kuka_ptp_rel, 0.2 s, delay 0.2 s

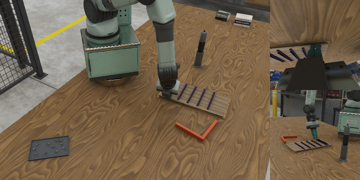R joints -23 56 9 119 42 22 21, 255 225 36, -35 24 -91, -55 -83 0, 6. Camera 1068 -148 809, -74 19 -65, 24 97 1

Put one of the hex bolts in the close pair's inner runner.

PTP_REL {A1 0.07, A2 0.25, A3 0.18, A4 0.02, A5 0.11, A6 -0.31, A7 -0.13}
GRIP(0.0)
